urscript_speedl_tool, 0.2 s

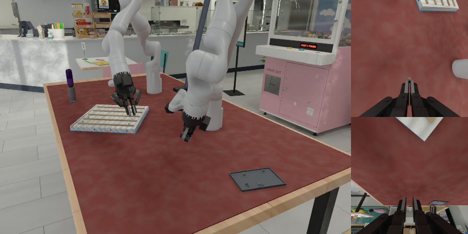R -175 350 978, 30 78 -55, 88 0 47, 12. L 45 394 826, -11 87 48, 44 -39 81, 2. Camera 489, 0 36 93, 100 0 0

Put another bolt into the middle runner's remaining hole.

speedl(in_tool([-0.020, -0.017, 0.043, 0.01, -0.02, 0.00]), a=5) # right
rq_move(218) # right
speedl(in_tool([0.200, -0.007, 0.050, -0.11, 0.41, 0.81]), a=5) # left
rq_move(255) # left
